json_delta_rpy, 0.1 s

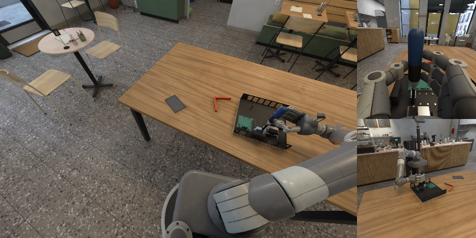R 532 -262 175, 18 98 -1, 98 -18 -2, 26, tips 0 -29 175, 30 20 177, 0 20 178, -30 20 178. Base. Head 12 56. Camera 10 171 782, 55 12 -83, 21 -98 0

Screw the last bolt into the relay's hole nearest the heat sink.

{"arm": {"grip": 0.07}}
